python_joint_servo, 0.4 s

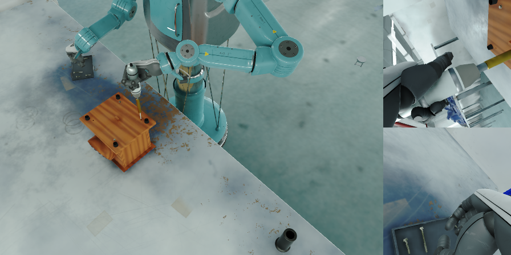R joints 19 8 -25 93 153 109 -84, 436 -264 38, 1 -4 -100, 15 -99 4, 3, tips 17 34 106, 18 60 107, 6 44 74. L joints 25 75 -28 133 24 -30 -21, 513 279 340, 90 22 -37, -26 96 -6, 0, tips 66 -96 79, 21 -30 75, 5 -30 61. Torso joints 346. Base. Camera 798 879 1042, -40 -43 -80, -74 67 1
right.servo_j([0.334, 0.137, -0.435, 1.620, 2.669, 1.909, -1.472])
right.gripper.move(0.003)
right.move_thumb(0.017, 0.034, 0.106)
right.move_index(0.018, 0.060, 0.107)
right.move_middle(0.006, 0.044, 0.074)
left.servo_j([0.445, 1.310, -0.495, 2.318, 0.411, -0.529, -0.363])
left.gripper.move(0.000)
left.move_thumb(0.066, -0.096, 0.079)
left.move_index(0.021, -0.030, 0.075)
left.move_middle(0.005, -0.030, 0.061)
torso.move(0.346)
base.move(0.000, 0.000, 0.000)

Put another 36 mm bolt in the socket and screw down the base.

right.gripper.move(0.004)
right.move_thumb(0.017, 0.033, 0.106)
left.servo_j([0.432, 1.309, -0.494, 2.315, 0.401, -0.521, -0.358])
left.move_thumb(0.065, -0.096, 0.079)
left.move_index(0.021, -0.030, 0.066)
left.move_middle(0.005, -0.035, 0.057)
